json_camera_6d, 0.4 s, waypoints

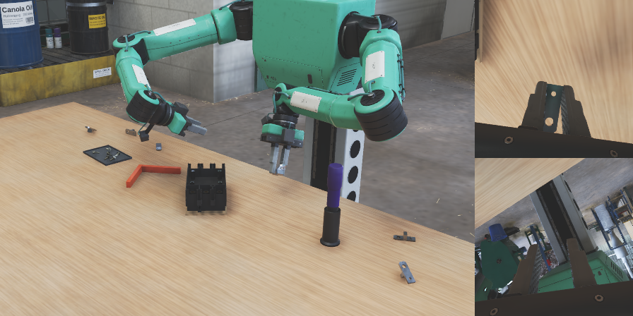R -113 -90 1785, 70 24 67, -47 -55 69, 30. L 110 34 1673, -16 98 -9, 91 18 36, 17. Camera 1479, 1 -93 -37
{"right": {"position": [-0.113, -0.090, 1.785], "rotation": [-0.535, 0.801, 0.270, -0.474, -0.549, 0.689], "gripper": 0.030}, "left": {"position": [0.110, 0.034, 1.673], "rotation": [-0.370, 0.025, 0.929, 0.915, 0.184, 0.360], "gripper": 0.017}}

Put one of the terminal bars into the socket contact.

{"right": {"position": [-0.113, -0.090, 1.785], "rotation": [-0.535, 0.800, 0.270, -0.473, -0.549, 0.689], "gripper": 0.030}, "left": {"position": [0.050, 0.009, 1.719], "rotation": [-0.045, 0.203, 0.978, 0.926, 0.376, -0.036], "gripper": 0.000}}
